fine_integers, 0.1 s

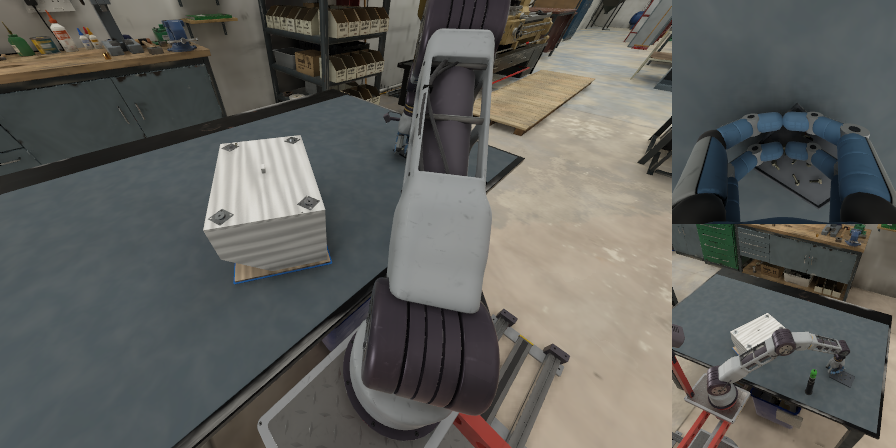R 762 -571 3, 8 -3 -100, 61 -79 7, 0, tips 18 -8 130, 18 7 130, -18 9 131, -18 -9 131. Base. Camera 311 138 441, 53 -45 -72, -65 -76 0
76220,-57059,341,29216,9930,996,0,1843,-794,12993,1842,678,12964,-1842,863,13101,-1842,-906,13062,0,0,0

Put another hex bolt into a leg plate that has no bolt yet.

76221,-57058,541,29219,9929,1008,0,1841,-734,12951,1842,656,12949,-1842,582,12937,-1842,-679,12906,0,1,1
